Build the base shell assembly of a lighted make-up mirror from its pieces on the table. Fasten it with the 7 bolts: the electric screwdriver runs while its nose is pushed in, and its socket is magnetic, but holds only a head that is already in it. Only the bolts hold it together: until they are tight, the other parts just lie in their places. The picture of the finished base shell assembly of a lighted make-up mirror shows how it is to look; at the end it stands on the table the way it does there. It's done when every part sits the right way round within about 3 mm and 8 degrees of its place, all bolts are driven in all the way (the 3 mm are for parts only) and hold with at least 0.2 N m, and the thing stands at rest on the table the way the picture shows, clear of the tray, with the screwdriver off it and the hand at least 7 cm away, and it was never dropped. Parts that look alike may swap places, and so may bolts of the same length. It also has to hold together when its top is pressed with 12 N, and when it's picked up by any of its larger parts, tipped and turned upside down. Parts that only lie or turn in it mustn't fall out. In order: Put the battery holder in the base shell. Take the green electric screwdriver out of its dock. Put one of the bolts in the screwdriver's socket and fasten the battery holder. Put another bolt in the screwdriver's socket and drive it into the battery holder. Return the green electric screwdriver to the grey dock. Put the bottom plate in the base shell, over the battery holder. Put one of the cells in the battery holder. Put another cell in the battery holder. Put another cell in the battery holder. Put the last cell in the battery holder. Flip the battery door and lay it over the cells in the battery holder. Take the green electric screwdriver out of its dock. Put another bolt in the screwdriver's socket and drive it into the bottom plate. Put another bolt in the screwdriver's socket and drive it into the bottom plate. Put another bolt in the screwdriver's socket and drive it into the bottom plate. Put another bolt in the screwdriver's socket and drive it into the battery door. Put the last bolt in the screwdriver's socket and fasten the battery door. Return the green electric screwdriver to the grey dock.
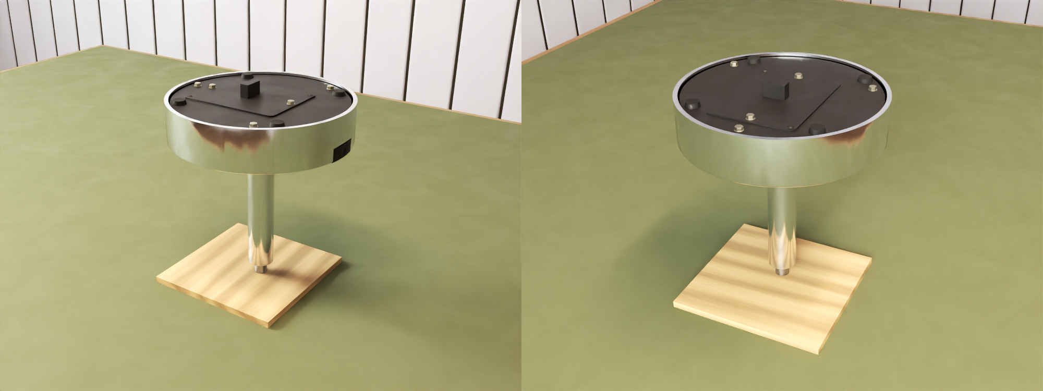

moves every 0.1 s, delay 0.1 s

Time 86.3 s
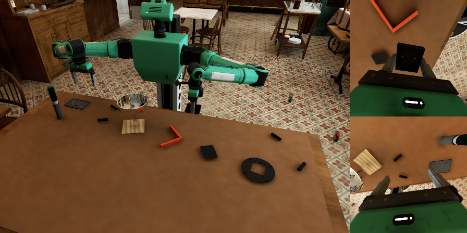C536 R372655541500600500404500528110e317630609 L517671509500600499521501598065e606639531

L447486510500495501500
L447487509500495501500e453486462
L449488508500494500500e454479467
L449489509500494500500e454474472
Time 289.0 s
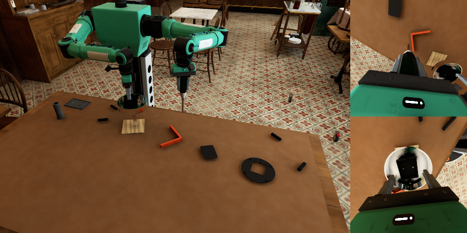C536 R437660520499600502483498599080e354609561 L509640500501600499402501482033e559598578

hold
hold
hold
hold
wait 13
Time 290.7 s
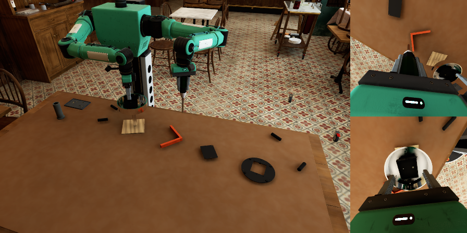C536 R437660520499600502483498599080e354609561 L509640500501600499402501482033e559598578

hold
hold
hold
hold
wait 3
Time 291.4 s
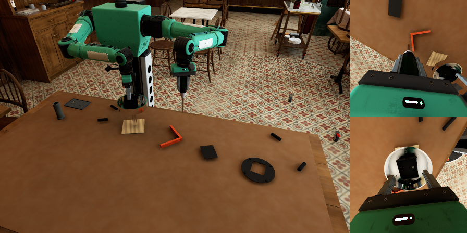C536 R437660520499600502483498599080e354609561 L509640500501600499402501482033e559598578

hold
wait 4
R499504501
R499511501
R500520501499500499500
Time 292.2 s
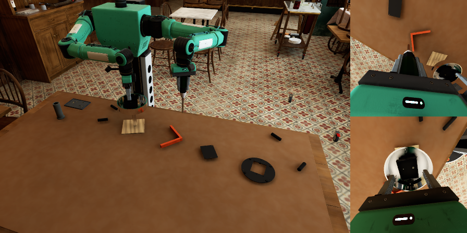C536 R437663520499600502483498599080e354610562 L509640500501600499402501482033e559598578

R501525500498500499500
R500523501
R499517501
R499509501
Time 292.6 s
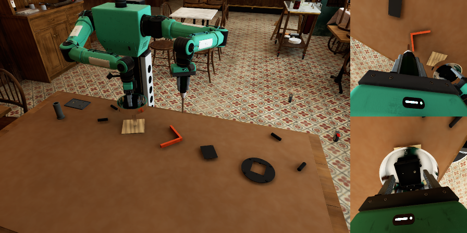C536 R437673520500600500483500599080e354615562 L509640500501600499402501482033e559598578

R499503501
hold
hold
hold
hold
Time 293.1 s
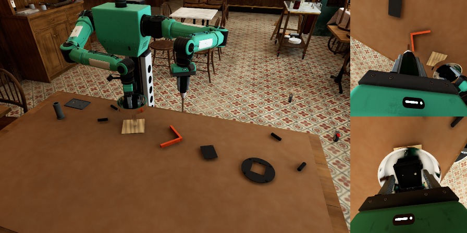C536 R437674519500600500483500599080e354615562 L509640500501600499402501482033e559598578

hold
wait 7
R500500502
R500501503
hold
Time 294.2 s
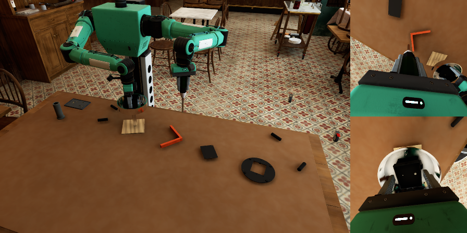C536 R437674520500600500483500599080e354615562 L509640500501600499402501482033e559598578

hold
hold
R499499502500500500460
R499499502500500500460
R499499501500500500460
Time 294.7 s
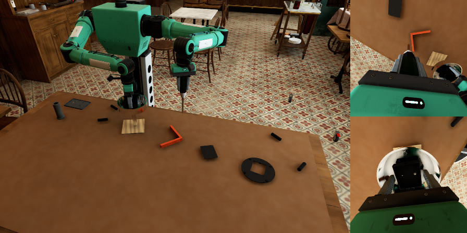C536 R437674520500600500483500599066e354615562 L509640500501600499402501482033e559598578

R499499502500500500490
R499499502500500500490
R499499502500500500490
hold
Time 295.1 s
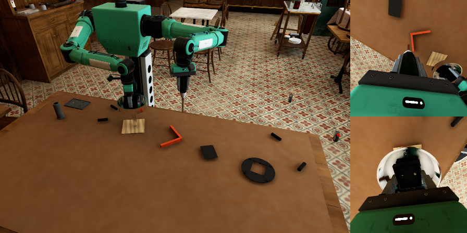C536 R437674520500600500483500599065e354615562 L509640500501600499402501482033e559598578

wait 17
R499500502
hold
R499501502
R498502502
hold
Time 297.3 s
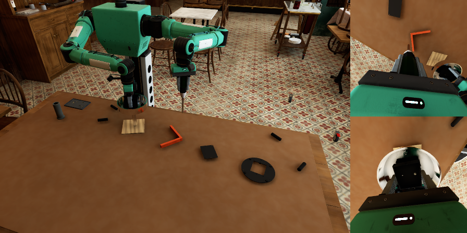C536 R437674520500600500483500599065e354615562 L510640500501600499402501482033e559598578

R498503501500501500500
R498503501500502500500
R498503501500503500500
R498503502500504500500
R497503502
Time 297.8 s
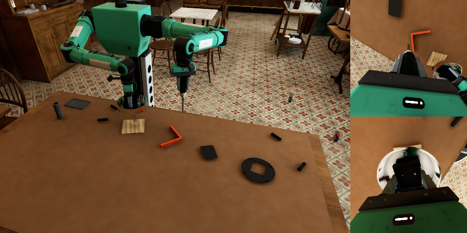C536 R437674520500600500484500599065e354615562 L509640500501600499402501482033e559598578

R497503502500504500500
R497503501500504500500
R497503501500505500500
hold
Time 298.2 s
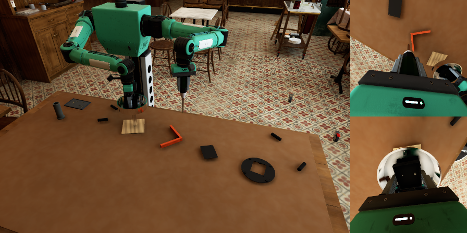C536 R437674520500600500486500599065e354616562 L510640500501600499402501482033e559598578

hold
R498503501500503500500
hold
hold
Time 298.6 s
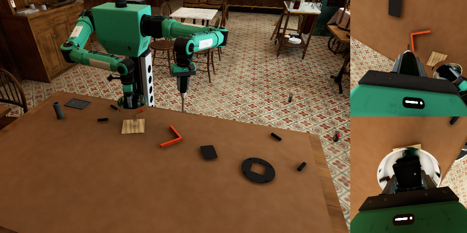C536 R437674520500600500488500599065e354616562 L509640500501600499402501482033e559598578

hold
hold
hold
hold
hold
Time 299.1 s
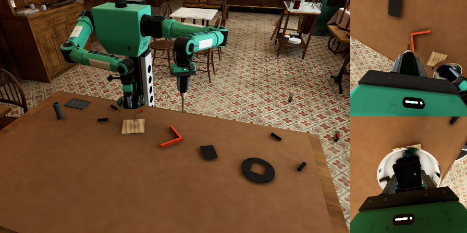C536 R437674520500600500488500599065e354616562 L509640500501600499402501482033e559598578

hold
hold
hold
hold
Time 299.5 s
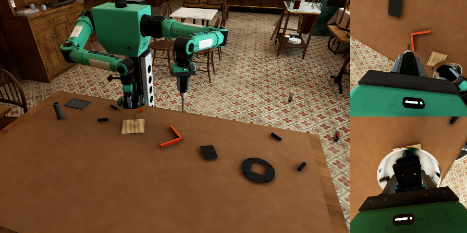C536 R437674520500600500488500599065e354616562 L509640500501600499402501482033e559598578

hold
hold
hold
hold
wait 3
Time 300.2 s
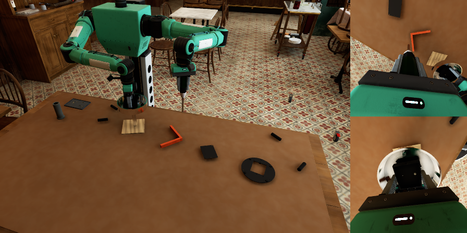C536 R437674520500600500488500599065e354616562 L509640500501600499402501482033e559598578

hold
hold
hold
hold
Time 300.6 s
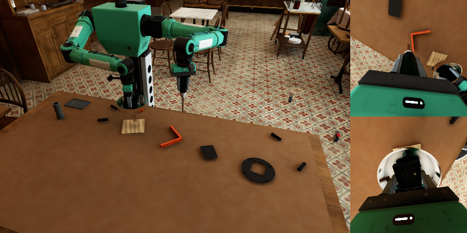C536 R437674520500600500489500599065e354616562 L509640500501600499402501482033e559598578

hold
hold
hold
hold
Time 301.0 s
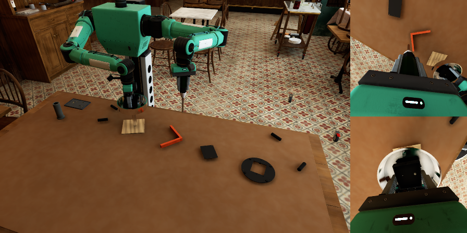C536 R437674520500600500489500599065e354616562 L509640500501600499402501482033e559598578

hold
hold
hold
hold
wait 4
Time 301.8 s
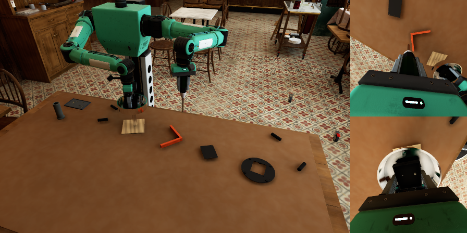C536 R437674520500600500489500599065e354616562 L509640500501600499402501482033e559598578

hold
hold
hold
hold
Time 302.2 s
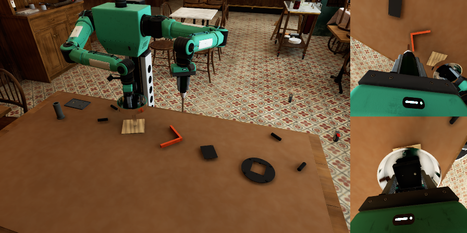C536 R437674520500600500489500599065e354616562 L509640500501600499402501482033e559598578

hold
hold
hold
hold
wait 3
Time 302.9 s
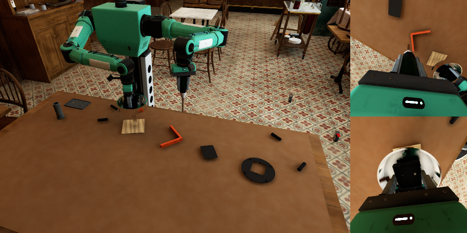C536 R437674520500600500489500599065e354616562 L509640500501600499402501482033e559598578

hold
hold
hold
hold
hold
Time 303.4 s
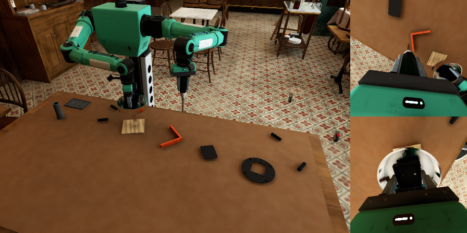C536 R437674520500600500489500599065e354616562 L509640500501600499402501482033e559598578

hold
hold
hold
hold
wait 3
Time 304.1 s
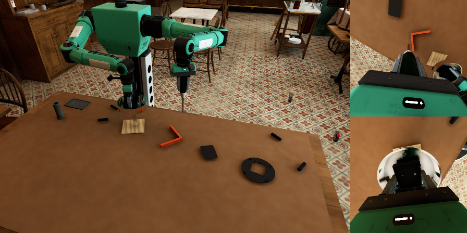C536 R437674520500600500489500599065e354616562 L509640500501600499402501482033e559598578

hold
hold
hold
hold
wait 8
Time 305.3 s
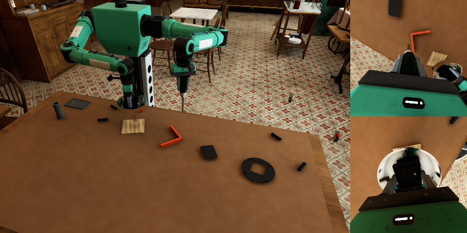C536 R437674520500600500489500599065e354616562 L509640500501600499402501482033e559598578

hold
hold
hold
hold
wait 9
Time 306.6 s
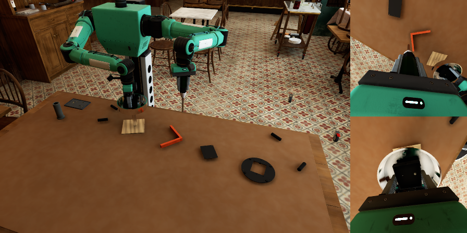C536 R437674520500600500489500599065e354616562 L509640500501600499402501482033e559598578

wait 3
R498503501500503500500
R498503502
R498503502500504500500
hold
hold
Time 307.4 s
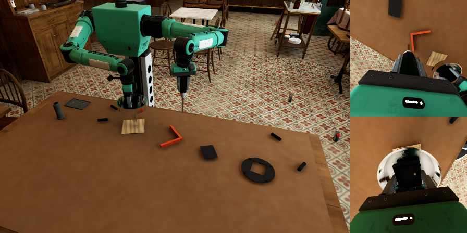C536 R437674520500600500490500599065e354616562 L509640500501600499402501482033e559598578

hold
R498502501500501500500
R498501501
R498500501500500500500
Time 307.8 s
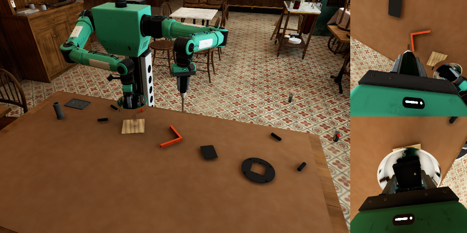C536 R437674520500600500490500599065e354616562 L510640500501600499402501482033e559598578

R498499501
hold
hold
hold
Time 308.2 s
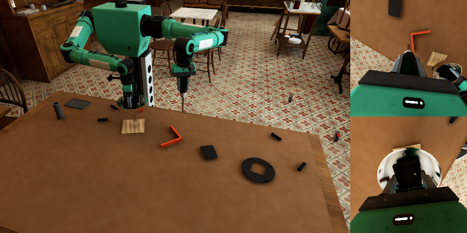C536 R437674520500600500490500599065e354616562 L510640500501600499402501482033e559598578

hold
hold
hold
hold
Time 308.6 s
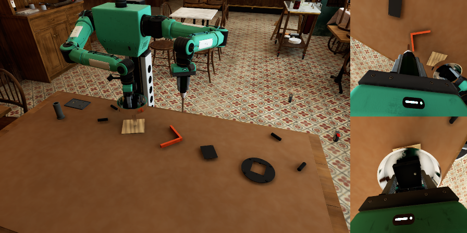C536 R437674520500600500490500599065e353616562 L510640500501600499402501482033e559598578

hold
hold
hold
hold
hold
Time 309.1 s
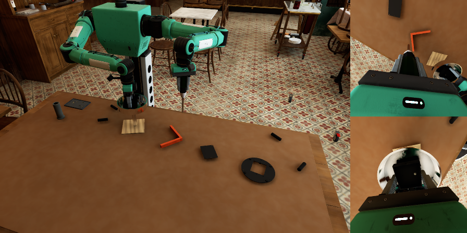C536 R437674520500600500490500599065e354616562 L510640500501600499402501482033e559598578

hold
hold
hold
hold
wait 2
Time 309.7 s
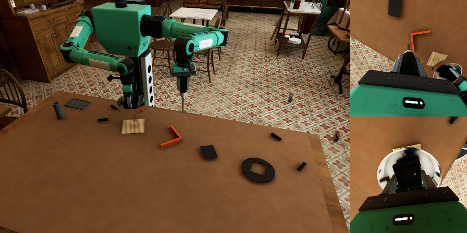C536 R437674520500600500490500599065e354616562 L510640500501600499402501482033e559598578

hold
hold
hold
hold
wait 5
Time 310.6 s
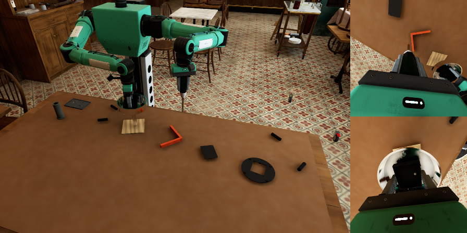C536 R437674520500600500490500599065e354616562 L510640500501600499402501482033e559598578

hold
hold
hold
hold
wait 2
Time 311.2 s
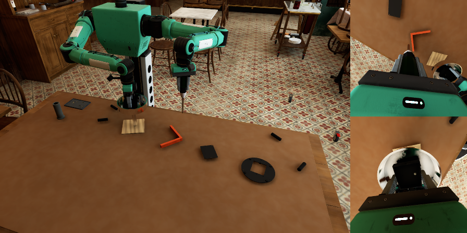C536 R437674520500600500489500599065e354616562 L510640500501600499402501482033e559598578

hold
hold
hold
hold
hold
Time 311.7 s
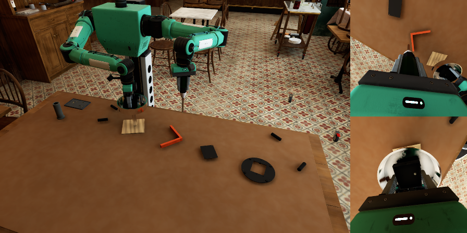C536 R437674520500600500489500599065e354616562 L510640500501600499402501482033e559598578

hold
hold
hold
hold
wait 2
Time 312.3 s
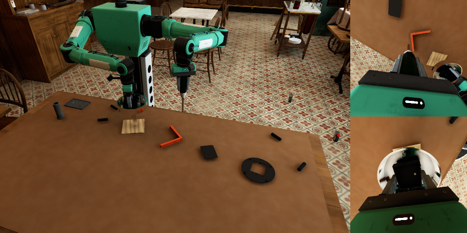C536 R437674520500600500490500599065e354616562 L510640500501600499402501482033e559598578

hold
hold
hold
hold
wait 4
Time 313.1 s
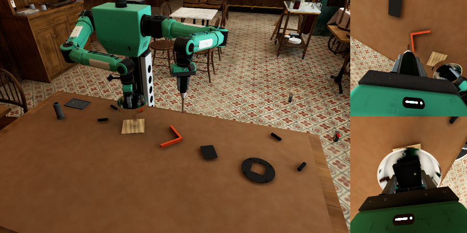C536 R437674520500600500490500599065e354616562 L510640500501600499402501482033e559598578

hold
hold
hold
hold
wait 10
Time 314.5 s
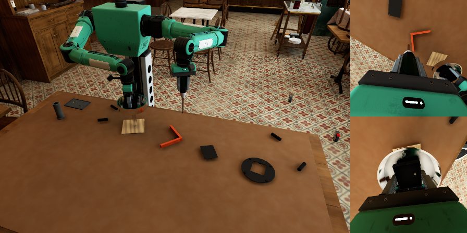C536 R437674520500600500490500599065e353616562 L510640500501600499402501482033e559598578

hold
hold
hold
hold
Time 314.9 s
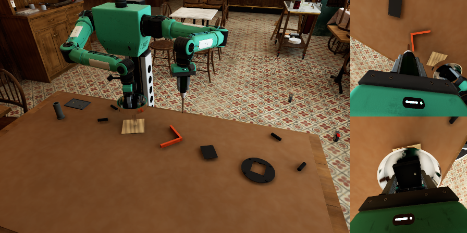C536 R437674520500600500490500599065e353616562 L510640500501600499402501482033e559598578

hold
hold
hold
hold
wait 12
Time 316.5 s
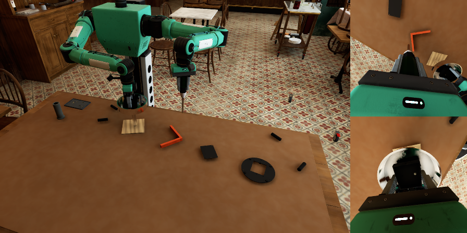C536 R437674520500600500490500599065e353616562 L510640500501600499402501482033e559598578

hold
hold
hold
hold
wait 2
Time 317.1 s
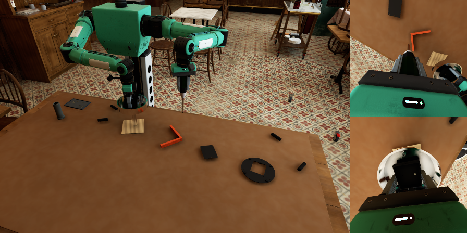C536 R437674520500600500490500599065e353616562 L510640500501600499402501482033e559598578

hold
hold
hold
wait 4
R499499501500501500514
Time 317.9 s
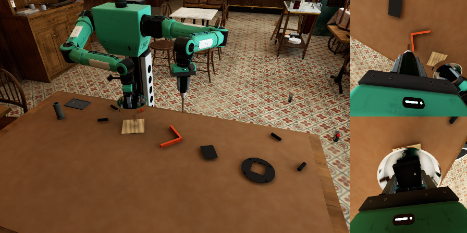C536 R437674520500600500490500599065e353616562 L510640500501600499402501482033e559598578

R499499501500501500513
hold
hold
R500497502 L499497502
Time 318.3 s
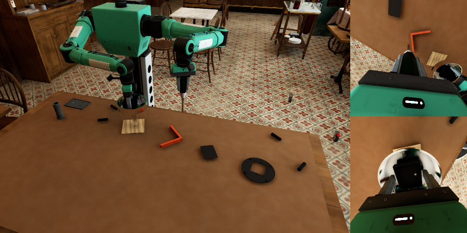C536 R437674520500600500490500600078e353616562 L509640500501600499402501482033e559598578

R500492502 L494493503
R498485503 L487488505
R492475505 L476484507
R484469507 L465482508
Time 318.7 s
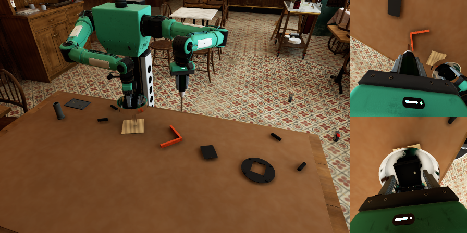C536 R436670520500600500491500600078e352613562 L506638501501600499402501482033e558598576

R470469510 L455481510
R458475513 L450483510
R451480516e454496505 L448486512
R450484517 L448489514
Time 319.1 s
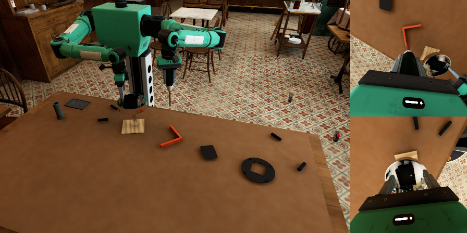C536 R423659524500600500490501600078e334608563 L487631504501600499402501482033e551598566

R451487517 L449491514
R451489517 L449492514e475497471
R450492518 L449494514
R448494518 L449496514
